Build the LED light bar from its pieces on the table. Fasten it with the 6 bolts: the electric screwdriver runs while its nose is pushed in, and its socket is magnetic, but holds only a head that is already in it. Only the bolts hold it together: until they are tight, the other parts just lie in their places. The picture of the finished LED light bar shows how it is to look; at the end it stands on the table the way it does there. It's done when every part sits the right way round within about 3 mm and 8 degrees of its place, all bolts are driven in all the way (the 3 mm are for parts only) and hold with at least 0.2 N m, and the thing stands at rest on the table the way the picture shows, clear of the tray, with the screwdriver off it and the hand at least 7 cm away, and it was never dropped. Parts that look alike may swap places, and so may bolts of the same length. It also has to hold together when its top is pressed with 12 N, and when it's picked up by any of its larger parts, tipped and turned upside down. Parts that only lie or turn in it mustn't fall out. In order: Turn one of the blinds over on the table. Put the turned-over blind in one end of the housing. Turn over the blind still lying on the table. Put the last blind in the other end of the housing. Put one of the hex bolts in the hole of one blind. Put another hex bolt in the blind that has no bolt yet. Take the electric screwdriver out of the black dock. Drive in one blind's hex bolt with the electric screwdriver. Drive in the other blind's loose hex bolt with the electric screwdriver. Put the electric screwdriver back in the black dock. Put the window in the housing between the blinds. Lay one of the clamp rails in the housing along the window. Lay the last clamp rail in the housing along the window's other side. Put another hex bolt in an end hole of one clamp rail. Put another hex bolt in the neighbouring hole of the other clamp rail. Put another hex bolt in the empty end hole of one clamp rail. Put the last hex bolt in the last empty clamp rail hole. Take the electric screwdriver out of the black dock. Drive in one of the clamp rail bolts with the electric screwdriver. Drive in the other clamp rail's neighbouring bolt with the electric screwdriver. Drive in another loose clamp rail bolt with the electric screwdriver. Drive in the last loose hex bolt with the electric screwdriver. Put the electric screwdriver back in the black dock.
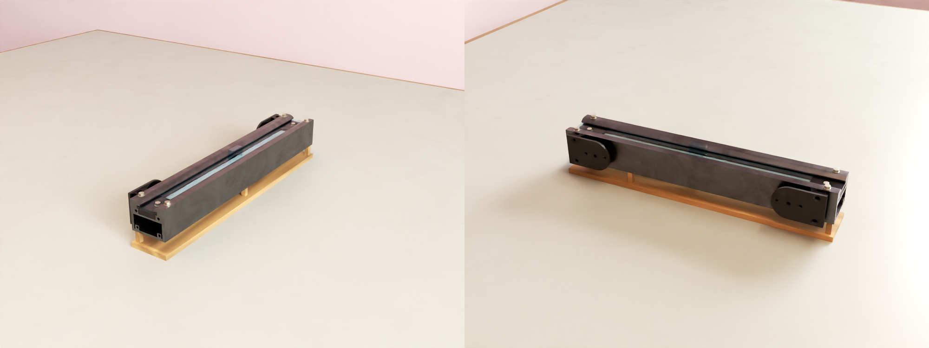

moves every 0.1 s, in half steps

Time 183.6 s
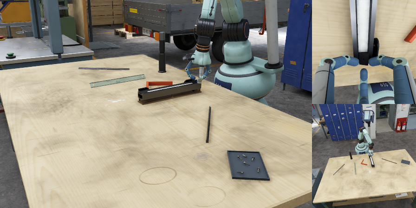C520 R548609624491599513497486599023t500478633i518510633m486508631e575480666

Rt500498500i501501500m496503501
Ri501501500
Rt500499500m498501500
hold
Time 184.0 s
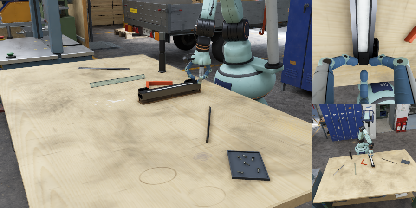C520 R548609624491599513497486599029t500476633i520511632m482510631e575480666

Rt500499500i502501500m499500500
hold
R502498499
R502494499
R500490500m499501500
R497486499494500496500m499501501
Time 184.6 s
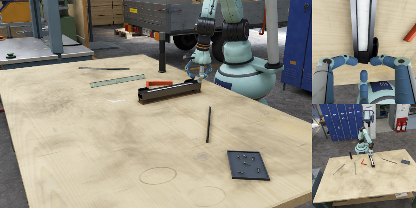C520 R548607624491599513497487599031t500475633i521512632m481511632e576479667

R497484499485500491500m498501501
R499482503481500486500t500501500
R498484505482500488500
R499490503486500493500
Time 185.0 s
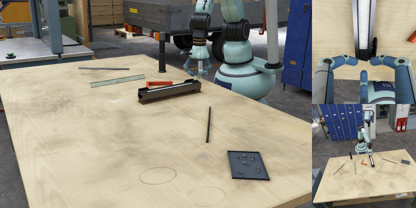C520 R548604624499600500497500600032t500476633i521512632m480512632e577476673

hold
hold
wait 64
Rt500497500i502501500m498502500
R500492500t500490503i512507508m487508508
